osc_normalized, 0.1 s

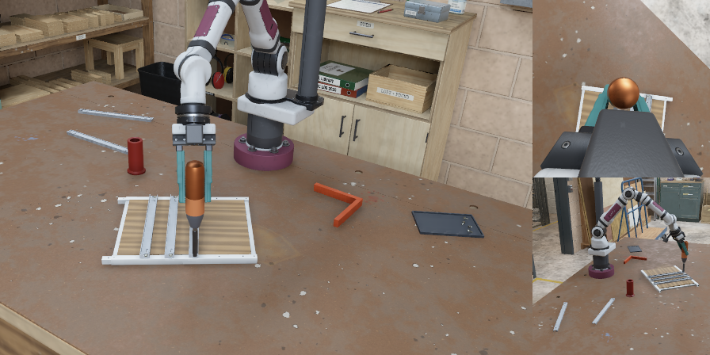R 511 154 154, 35 30 -88, 65 -76 0, 36. Camera 1260 739 690, -77 -44 -46, -52 85 6

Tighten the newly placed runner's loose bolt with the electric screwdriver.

[-0.002, -0.007, 0.022, 0.009, -0.001, 0.000, 0.34]
